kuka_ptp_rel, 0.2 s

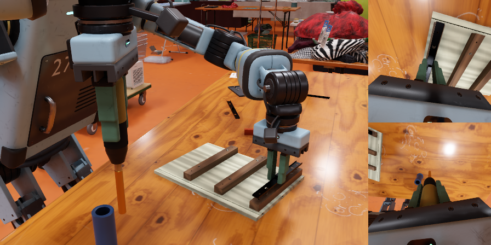R joints 131 65 -94 120 -77 97 37, 409 -307 297, 0 0 -100, 31 -95 0, 32. L joints 90 13 -78 68 -113 87 -55, 566 68 55, -1 -1 -100, -95 31 0, 15. Torso joints 438. Base. Camera 668 -663 471, -38 85 -37, 91 41 -2

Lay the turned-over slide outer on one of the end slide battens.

R: GRIP(0.0)
L: PTP_REL {A1 -0.44, A2 -0.06, A3 -0.22, A4 -0.16, A5 -0.27, A6 -0.49, A7 0.01}
L: GRIP(0.0)
